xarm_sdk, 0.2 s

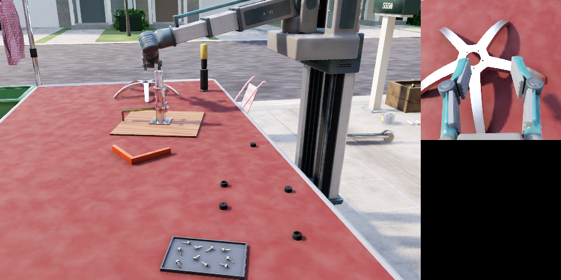R 709 -100 142, -8 -81 -58, -99 11 -2, 50. Base. Camera 786 1658 456, -18 -91 -36, -98 20 0
arm.set_servo_cartesian([708.7, -100.5, 141.9, -177.9, -54.9, -98.1])
arm.set_gripper_position(443)
base.move(0.0, 0.0, 0.0)

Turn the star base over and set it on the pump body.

arm.set_servo_cartesian([735.6, -60.1, 127.4, -178.6, -56.3, -93.8])
